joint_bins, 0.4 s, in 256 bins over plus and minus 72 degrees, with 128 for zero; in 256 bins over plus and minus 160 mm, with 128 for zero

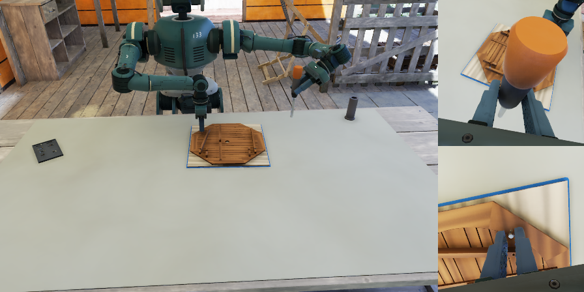R joints 81 4 -98 102 -101 84 11, 324 67 40, 0 0 -100, -100 1 0, 12. L joints 35 82 -21 77 -46 98 -80, 406 442 247, 13 -79 -60, -99 -17 1, 29. Torso joints 324. Base. Camera 1610 95 793, -83 3 -55, 5 100 -1

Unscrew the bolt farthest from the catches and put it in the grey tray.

123 129 133 128 124 133 209 27 128 128 128 128 128 128 128 0 128 128 128 128
